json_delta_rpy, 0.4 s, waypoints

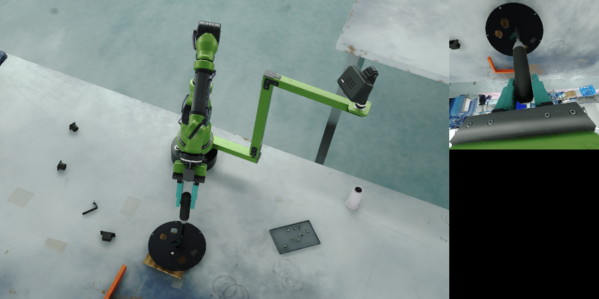R 349 117 970, 60 16 -78, -28 96 -2, 32. Camera 1297 494 2383, -64 -19 -75, -37 92 9

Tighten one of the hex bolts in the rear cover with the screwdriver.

{"arm": {"position": {"x": -17.8, "y": 6.2, "z": -1.3}, "rotation": {"roll": -2.0, "pitch": -5.3, "yaw": 0.1}, "grip": 0.00}}
